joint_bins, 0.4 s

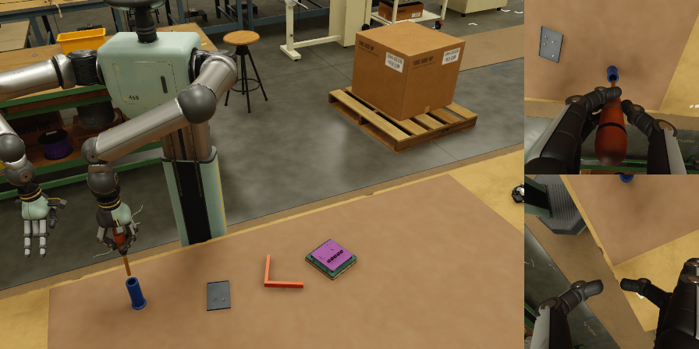R joints 97 46 -108 105 -75 2 141, 507 -251 274, -2 2 -100, 99 13 -1, 22, tips 0 -20 129, 23 101 131, 0 19 131, -23 101 131. L joints 100 9 -112 86 -69 11 -70, 543 5 289, 1 -2 -100, 53 -85 2, 22, tips 0 22 145, 23 4 141, 0 -18 146, -23 -11 147. Torso joints 880. Base. Camera 1381 593 1190, -79 -15 -59, -15 99 -5

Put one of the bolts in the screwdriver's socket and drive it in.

128 126 129 130 127 128 132 44 128 128 128 128 128 128 128 128 128 128 128 128 128 132 128 132 129 127 128 15 128 128 128 128 128 128 128 128 128 128 128 128 128 117 163 153
